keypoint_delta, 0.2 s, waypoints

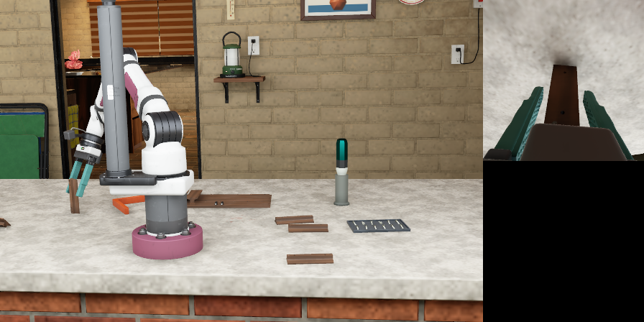R -505 421 1849, -31 91 -28, 67 0 -74, 52. Camera 487, 0 18 98, 100 2 0

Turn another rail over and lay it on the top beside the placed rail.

R516512515475480476475479476
